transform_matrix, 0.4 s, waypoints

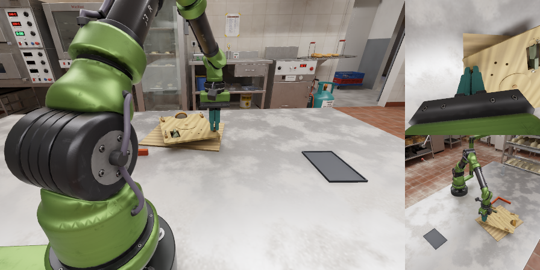R 440 -181 59, 0 -1 -100, -2 100 -1, 6. Camera -174 -122 314, 90 -2 -43, -3 -100 -1
matrix: -1.000 -0.018 -0.004 0.440 -0.018 1.000 -0.006 -0.181 0.004 -0.006 -1.000 0.059; gripper: 0.006

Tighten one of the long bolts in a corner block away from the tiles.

matrix: -0.795 0.607 -0.006 0.441 0.607 0.795 -0.003 -0.177 0.003 -0.006 -1.000 0.060
